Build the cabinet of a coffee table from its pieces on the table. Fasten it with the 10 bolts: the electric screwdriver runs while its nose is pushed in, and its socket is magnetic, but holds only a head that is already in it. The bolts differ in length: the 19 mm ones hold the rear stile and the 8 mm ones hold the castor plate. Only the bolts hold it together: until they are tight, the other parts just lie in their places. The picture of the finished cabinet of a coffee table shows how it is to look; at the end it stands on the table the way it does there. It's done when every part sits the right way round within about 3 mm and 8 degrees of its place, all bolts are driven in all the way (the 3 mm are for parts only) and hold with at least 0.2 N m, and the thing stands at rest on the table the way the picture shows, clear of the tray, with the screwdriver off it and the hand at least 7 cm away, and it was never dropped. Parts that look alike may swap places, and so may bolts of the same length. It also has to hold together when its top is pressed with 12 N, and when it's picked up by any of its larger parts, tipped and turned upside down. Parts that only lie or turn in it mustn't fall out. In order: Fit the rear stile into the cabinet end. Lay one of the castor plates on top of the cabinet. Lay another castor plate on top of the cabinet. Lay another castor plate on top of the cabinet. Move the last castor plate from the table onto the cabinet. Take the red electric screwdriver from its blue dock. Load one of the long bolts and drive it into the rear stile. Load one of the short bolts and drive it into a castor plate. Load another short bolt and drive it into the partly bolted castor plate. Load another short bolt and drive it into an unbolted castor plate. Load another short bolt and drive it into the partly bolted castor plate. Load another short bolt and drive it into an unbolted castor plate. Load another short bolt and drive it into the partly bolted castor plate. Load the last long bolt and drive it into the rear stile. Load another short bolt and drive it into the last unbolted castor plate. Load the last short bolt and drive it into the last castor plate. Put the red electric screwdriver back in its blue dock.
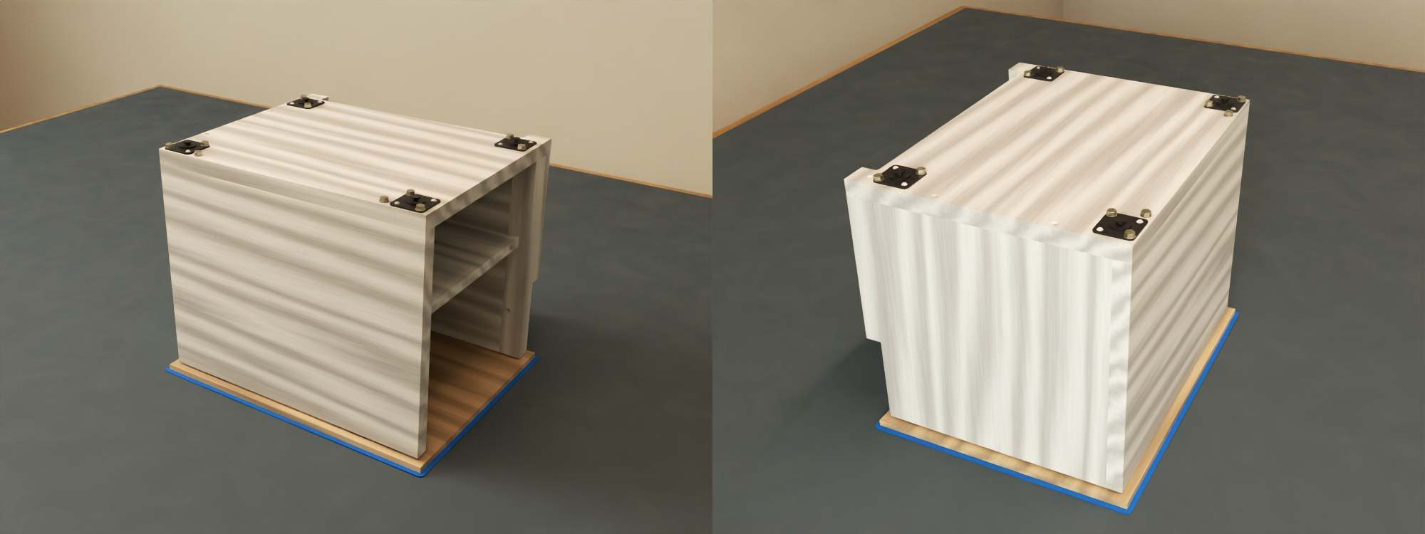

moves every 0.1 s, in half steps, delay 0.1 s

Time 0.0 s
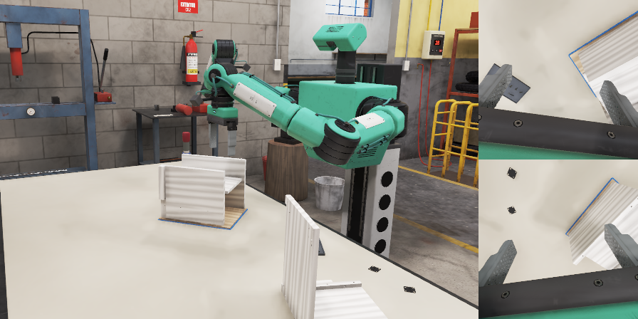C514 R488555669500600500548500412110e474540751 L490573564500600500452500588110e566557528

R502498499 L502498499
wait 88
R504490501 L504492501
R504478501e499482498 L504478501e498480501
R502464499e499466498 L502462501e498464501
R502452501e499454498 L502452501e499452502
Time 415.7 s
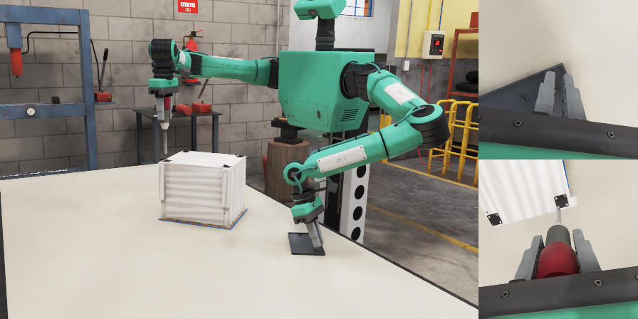C514 R441557607500600500463500407036e452515699 L562636540532593479445500417010e629547539

L499498504
hold
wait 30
R501504504
R502510501
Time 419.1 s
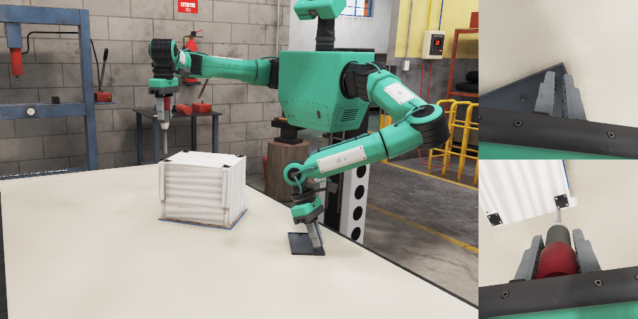C514 R441557607500600500463500407036e452515699 L561636540532593480445500417010e628547539

R503510503
R501508504
R499508504
R499508504
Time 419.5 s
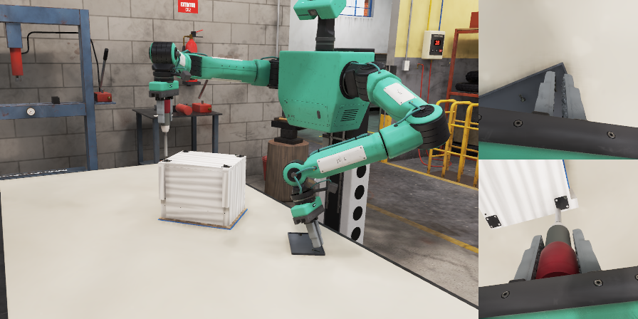C514 R441559607500600500463500407036e452516699 L561636540532593480445500417010e628547539

hold
hold
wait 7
R501500502
R501502502
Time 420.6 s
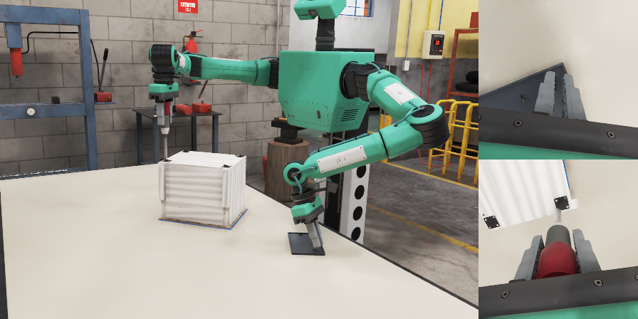C514 R441561607500600500463500407036e451517699 L561636540532593480445500417010e629547539

hold
R501500504500500500500
hold
hold
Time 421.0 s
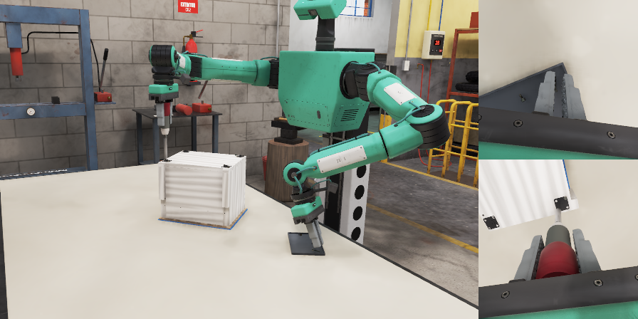C514 R441561607500600501463501407036e452517699 L561636540532593480445500417010e628547539

hold
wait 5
R501506502
hold
R501506502
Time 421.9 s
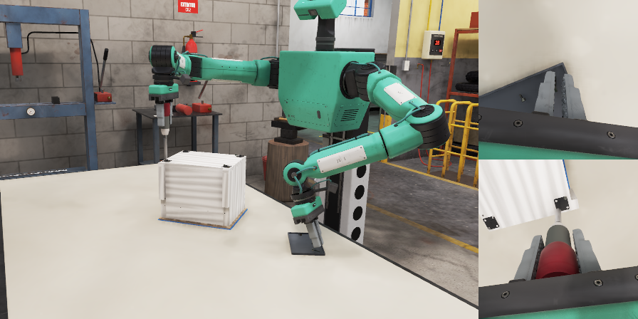C514 R441562607500600501463501407036e452518699 L562636540532593480445500417010e628547539

hold
hold
hold
L501500502
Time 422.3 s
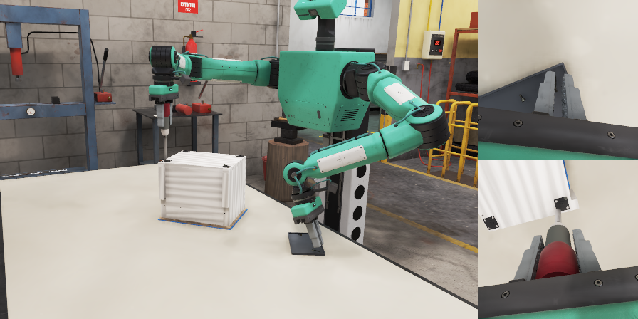C514 R441562607500600501463501407036e452518699 L561636540532593480445500417010e628547539

R501506504 L501504504
L502508506
L502510506500502500500
L502512506
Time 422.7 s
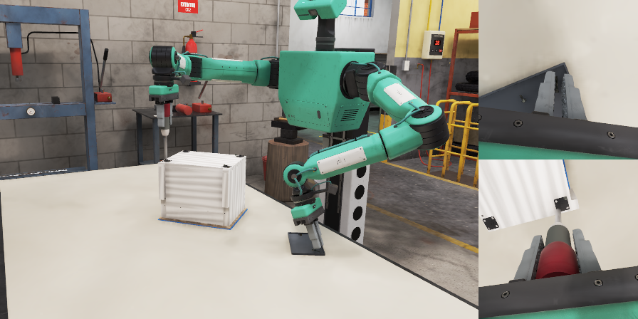C514 R441562607500600501463501407036e452518699 L562638541532593480445500417010e628548540

R501506502 L501508504
L501504504
hold
hold
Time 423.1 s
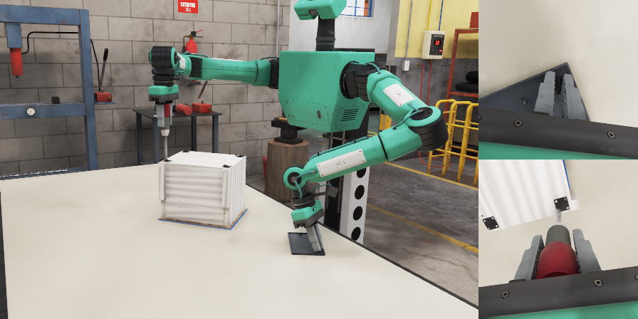C514 R441562607500600501463501407036e452518699 L562640541532593479444501417010e628549540

L498498501500500500503
R501506504 L498498501500500500503
L501498502500500500503
L501498502500500500494
